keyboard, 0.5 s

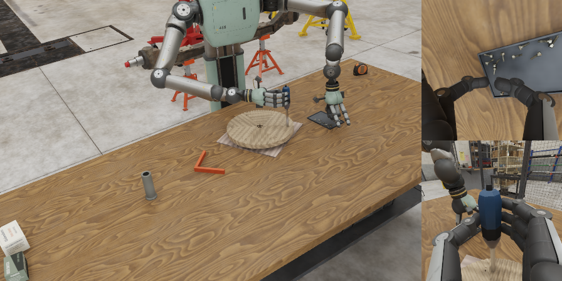R 236 845 1636, 97 0 -25, -25 -5 -97, 25, tips 0 -23 145, 23 20 147, 0 19 146, -23 19 146. L 461 1014 1673, 2 98 -21, -20 21 96, 6, tips 0 13 129, 23 -102 130, 0 -11 131, -23 -103 129. Base. Camera 1801, -6 53 84, 99 11 0

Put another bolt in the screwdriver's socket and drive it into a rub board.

R> x15 L> a1 f16 e3
